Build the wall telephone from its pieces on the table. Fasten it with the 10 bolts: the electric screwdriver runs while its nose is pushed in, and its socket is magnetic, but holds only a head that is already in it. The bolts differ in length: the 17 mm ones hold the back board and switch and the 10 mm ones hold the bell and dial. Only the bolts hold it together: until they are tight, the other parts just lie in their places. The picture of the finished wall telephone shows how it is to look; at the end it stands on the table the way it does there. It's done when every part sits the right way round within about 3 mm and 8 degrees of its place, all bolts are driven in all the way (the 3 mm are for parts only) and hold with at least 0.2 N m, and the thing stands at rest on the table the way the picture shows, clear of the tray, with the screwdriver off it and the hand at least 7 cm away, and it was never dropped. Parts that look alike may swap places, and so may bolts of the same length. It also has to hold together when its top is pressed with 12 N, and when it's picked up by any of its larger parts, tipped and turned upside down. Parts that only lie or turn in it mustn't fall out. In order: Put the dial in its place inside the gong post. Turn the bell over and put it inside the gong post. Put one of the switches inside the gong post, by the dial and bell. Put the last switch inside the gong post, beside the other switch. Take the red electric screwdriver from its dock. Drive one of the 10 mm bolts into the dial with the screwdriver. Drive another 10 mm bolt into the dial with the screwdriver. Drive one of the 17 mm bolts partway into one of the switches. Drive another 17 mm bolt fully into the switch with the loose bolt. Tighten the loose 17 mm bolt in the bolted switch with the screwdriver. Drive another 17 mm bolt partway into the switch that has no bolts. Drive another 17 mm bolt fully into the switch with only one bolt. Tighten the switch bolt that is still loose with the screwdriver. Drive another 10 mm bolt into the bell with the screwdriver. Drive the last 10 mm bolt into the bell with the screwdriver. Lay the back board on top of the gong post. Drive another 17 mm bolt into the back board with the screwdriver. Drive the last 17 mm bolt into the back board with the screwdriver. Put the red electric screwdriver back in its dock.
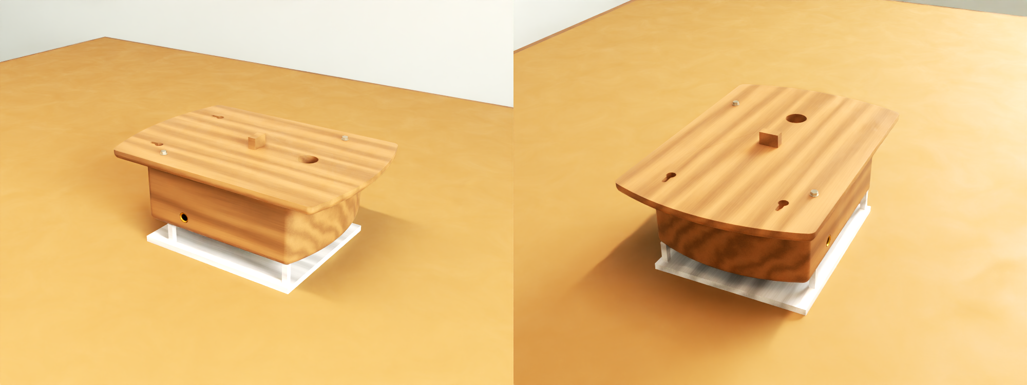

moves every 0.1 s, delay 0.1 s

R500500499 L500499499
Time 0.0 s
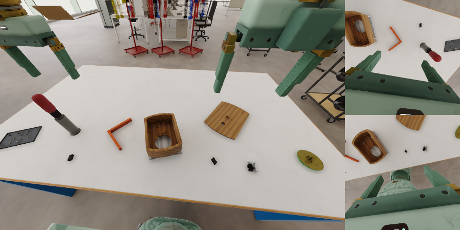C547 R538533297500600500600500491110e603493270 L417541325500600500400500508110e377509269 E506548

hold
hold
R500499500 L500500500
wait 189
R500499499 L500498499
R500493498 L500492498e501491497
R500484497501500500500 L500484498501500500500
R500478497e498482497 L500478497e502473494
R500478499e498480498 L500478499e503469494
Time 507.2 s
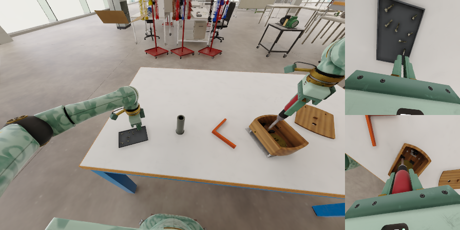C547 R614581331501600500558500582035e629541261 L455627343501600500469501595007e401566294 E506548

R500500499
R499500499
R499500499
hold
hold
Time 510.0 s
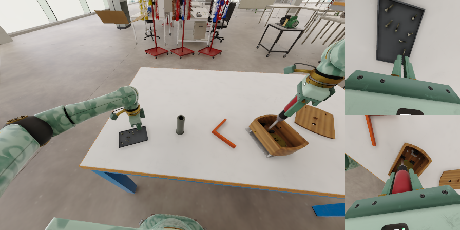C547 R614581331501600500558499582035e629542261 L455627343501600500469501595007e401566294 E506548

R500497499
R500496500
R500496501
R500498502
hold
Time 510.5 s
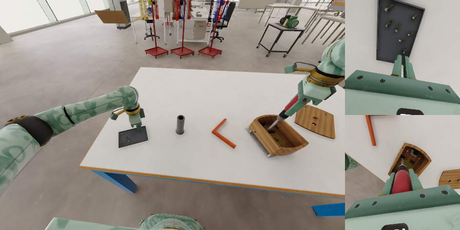C547 R614581331501600500558500582035e629541261 L455627343501600500469501595007e401566294 E506548

R499500500
R499500499
R500500499
R500500499
R500500499
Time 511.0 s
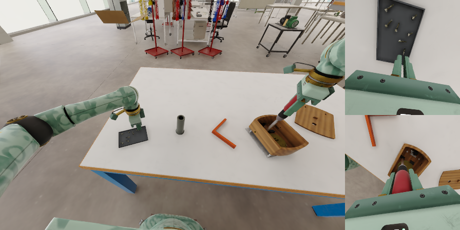C547 R614581331500600500558500582035e629542261 L455627343501600500469501595007e401566294 E506548

hold
hold
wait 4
R500499499
R500497499
R500495499
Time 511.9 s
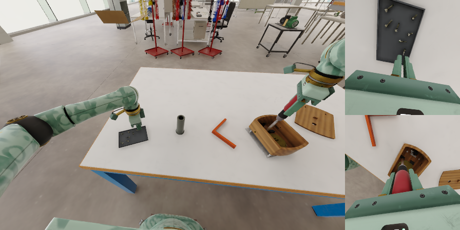C547 R614581331501600500558499582035e629542261 L455627343501600500469501595007e401566294 E506548

hold
hold
hold
hold
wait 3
R500498500
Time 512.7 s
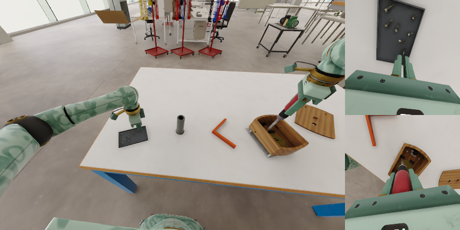C547 R614580331501600500558500582035e629541261 L455627343501600500469501595007e401566294 E506548

hold
hold
hold
hold
hold
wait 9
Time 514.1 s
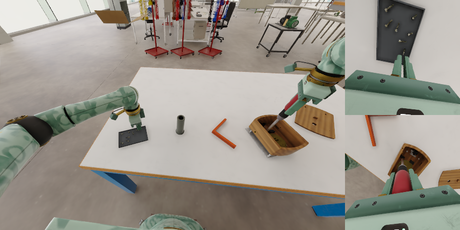C547 R614580331501600500558500582035e629541261 L455627343501600500469501595007e401566294 E506548

hold
hold
hold
hold
hold
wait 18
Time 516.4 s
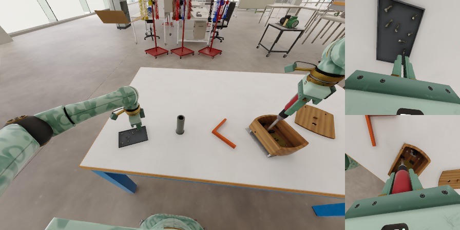C547 R614580331501600500558500582035e629541261 L455627343501600500469501595007e401566294 E506548

hold
hold
hold
hold
hold
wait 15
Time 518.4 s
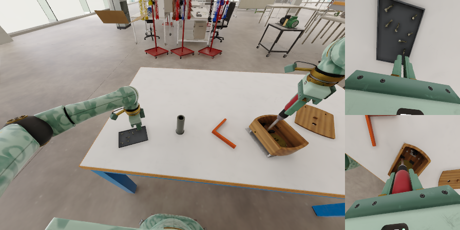C547 R614580331501600500558500582035e629541261 L455627343501600500469501595007e401566294 E506548

hold
hold
hold
hold
hold
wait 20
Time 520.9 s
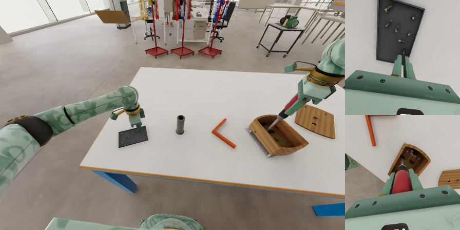C547 R614580331501600500558500582035e629541261 L455627343501600500469501595007e401566294 E506548

hold
hold
hold
hold
hold
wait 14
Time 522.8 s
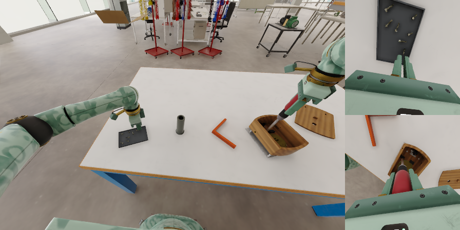C547 R614580331501600500558500582035e629541261 L455627343501600500469501595007e401566294 E506548

hold
hold
hold
hold
hold
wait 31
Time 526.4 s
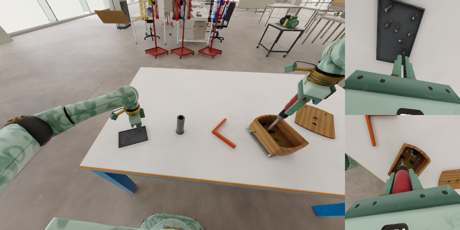C547 R614580331501600500558500582035e629541261 L455627343501600500469501595007e401566294 E506548

hold
hold
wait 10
R502498500
R504498500
R503498500
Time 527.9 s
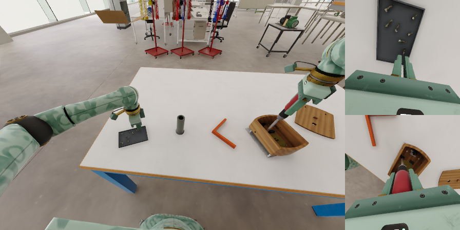C547 R615580331501600500558500582035e629541262 L455627343501600500469501595007e401566294 E506548

R502498500
hold
hold
hold
hold
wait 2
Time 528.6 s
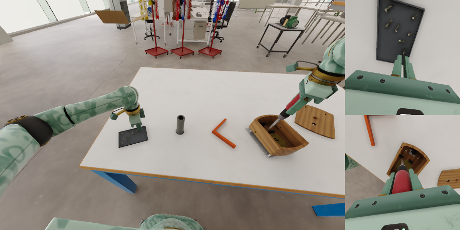C547 R616580332501600500558500582035e628541262 L455627343501600500469501595007e401566294 E506548

R500499499
R500500499
R500500499
R500500499
R500500499
R500500499
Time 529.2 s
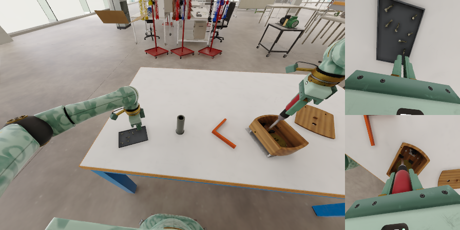C547 R616581332501600500558500582035e629541261 L455627343501600500469501595007e401566294 E506548

R500500499
R500500499
R500500499
hold
R499499500
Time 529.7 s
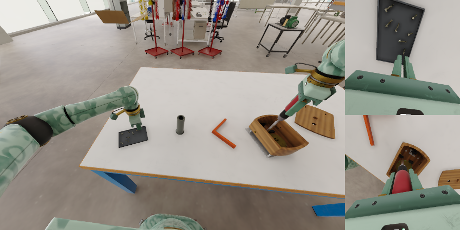C547 R616582331501600500558500582035e629542261 L455627343501600500469501595007e401566294 E506548

hold
hold
R500498499
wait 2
R500499499
R500500499
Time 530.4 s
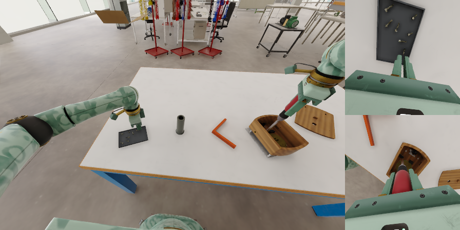C547 R616582332501600500558500582035e629542261 L455627343501600500469501595007e401566294 E506548

R500501499
R500501499
hold
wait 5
R499499500
R499500500
